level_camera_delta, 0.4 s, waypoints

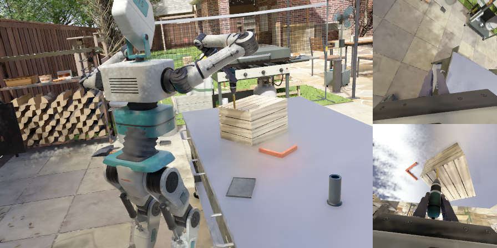R 218 275 1602, 58 81 0, 0 0 100, 34. L -323 313 2045, 18 87 46, 74 -43 52, 12. Base. Camera 1380, -3 29 96, 99 11 0

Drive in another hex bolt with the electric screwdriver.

R501506500500499502466 L500500500500499500500 B500500500
